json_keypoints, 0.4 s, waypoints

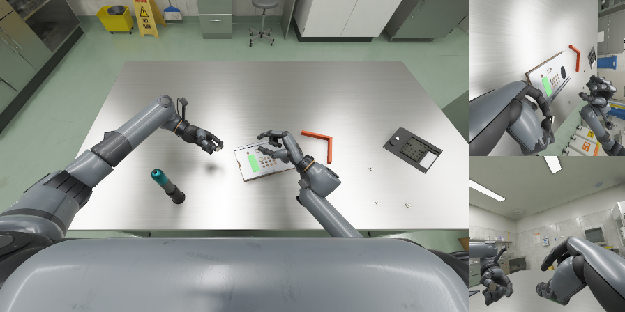R 453 -96 156, 33 85 -40, 79 -2 61, 10, tips 17 28 123, 25 65 125, 6 44 75, -13 40 67. L 445 57 127, -77 -64 8, -35 52 78, 0, tips 17 -36 107, 25 -56 109, 6 -45 64, -14 -42 56. Base. Head 0 60. Camera 117 0 649, 50 0 -87, 0 -100 0
{"right": {"points": [413.0, -197.8, 204.8, 440.9, -95.3, 146.8, 465.0, -95.8, 165.5], "thumb": [16.7, 27.5, 123.3], "index": [25.2, 65.4, 124.8], "middle": [5.6, 43.6, 75.2], "ring": [-13.1, 40.1, 66.8]}, "left": {"points": [536.5, 134.0, 117.2, 441.2, 62.6, 135.0, 448.1, 52.3, 119.3], "thumb": [17.3, -36.1, 107.5], "index": [24.7, -56.0, 109.0], "middle": [5.6, -44.6, 63.6], "ring": [-13.5, -42.5, 56.3]}, "base": [0.0, 0.0, 0.000], "head": [-0.002, 1.046]}

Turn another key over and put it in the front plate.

{"right": {"points": [403.7, -195.2, 206.0, 438.9, -91.1, 155.5, 463.1, -95.0, 173.6], "thumb": [16.5, 27.2, 123.4], "index": [24.9, 65.6, 124.9], "middle": [5.6, 43.7, 75.4], "ring": [-13.2, 40.2, 67.1]}, "left": {"points": [529.4, 107.8, 108.4, 456.3, 19.9, 146.3, 460.8, 11.0, 129.0], "thumb": [18.0, -41.1, 105.1], "index": [24.8, -51.2, 106.6], "middle": [5.6, -44.7, 63.5], "ring": [-13.4, -42.5, 56.2]}, "head": [-0.004, 1.046]}
